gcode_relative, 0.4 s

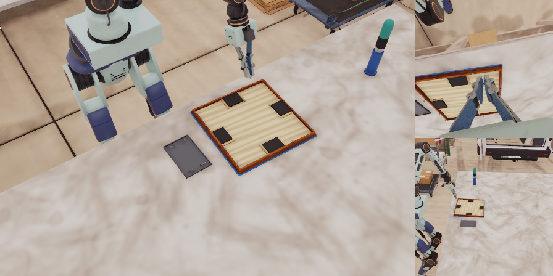R 341 370 78, 34 2 -94, -8 100 0, 6. Base. Camera 1208 -375 1099, -53 34 -78, 56 83 -1

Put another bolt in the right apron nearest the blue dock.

G91 G1 X-2.2 Y33.8 Z-21.3 A0.6 B-6.3 C-6.7 S4.9
